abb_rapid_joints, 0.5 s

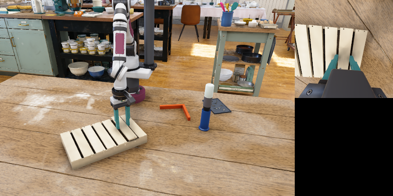R joints -12 33 116 -9 35 139, 351 72 815, 0 0 -100, -68 73 0, 36. Camera 1113 360 1376, -86 -20 -47, -23 97 0
MoveAbsJ [-11.8,33.4,116.2,-9.2,35.0,139.5], vmax, fine, tool0;
g_MoveTo 36.3;

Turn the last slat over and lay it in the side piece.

MoveAbsJ [-11.8,33.9,116.2,-9.1,34.5,139.6], vmax, fine, tool0;
g_MoveTo 51.3;
